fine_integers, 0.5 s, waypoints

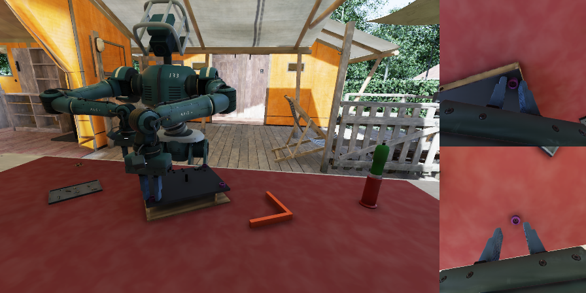R 315 -71 49, 0 0 -100, 0 -100 0, 39. L 590 146 69, 0 0 -100, 0 -100 0, 24. Base. Camera 1063 391 370, -95 -11 -30, -13 99 2
31477,-7119,4867,31411,-14,-17,3948,59007,14567,6851,-31367,6,19,2354,0,0,0

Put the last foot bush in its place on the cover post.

31711,-7473,3722,31411,-15,-17,3948,59006,14555,6853,-31372,10,18,2733,-9,20,0
